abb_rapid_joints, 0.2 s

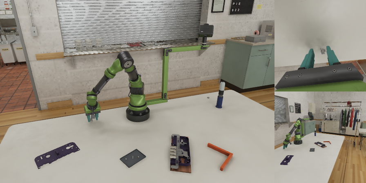R joints 28 35 -57 130 4 36 72, -13 -317 34, -37 -5 -93, 13 -99 0, 42. Camera 1160 -344 725, -88 26 -40, 29 96 -2
MoveAbsJ [27.8,35.3,-57.1,129.7,4.3,36.2,72.1], vmax, fine, tool0;
g_MoveTo 42.1;

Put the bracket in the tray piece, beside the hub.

MoveAbsJ [29.7,37.3,-55.7,128.8,6.0,36.1,72.8], vmax, fine, tool0;
